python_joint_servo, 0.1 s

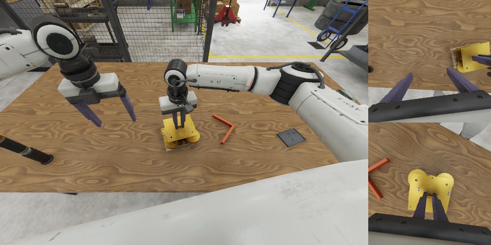R joints 77 21 -86 91 -102 89 -115, 464 -61 101, 0 0 -100, -7 100 0, 17. L joints 91 39 -85 101 92 -95 -118, 459 166 209, 0 0 -100, 0 -100 0, 110. Torso joints 368. Base. Head -12 54. Camera 142 -15 567, 58 -12 -81, -21 -98 0
right.servo_j([1.346, 0.370, -1.504, 1.584, -1.782, 1.558, -2.002])
right.gripper.move(0.017)
left.servo_j([1.586, 0.686, -1.479, 1.771, 1.603, -1.666, -2.058])
left.gripper.move(0.110)
torso.move(0.368)
base.move(0.000, 0.000, 0.000)
head.move(-0.208, 0.941)

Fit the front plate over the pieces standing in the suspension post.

right.servo_j([1.338, 0.370, -1.510, 1.587, -1.790, 1.549, -1.999])
right.gripper.move(0.000)
left.servo_j([1.585, 0.686, -1.479, 1.772, 1.603, -1.666, -2.057])
